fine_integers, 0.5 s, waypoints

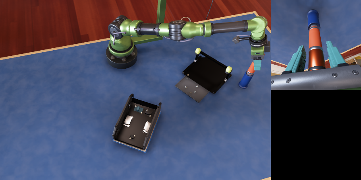R 345 558 176, 17 29 -94, -85 52 0, 52. Camera 962 -178 1086, -55 15 -82, 26 97 0
34493,55755,17590,-13869,24689,2450,5215

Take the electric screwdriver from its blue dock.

34507,55714,17507,-13833,24657,2392,1407
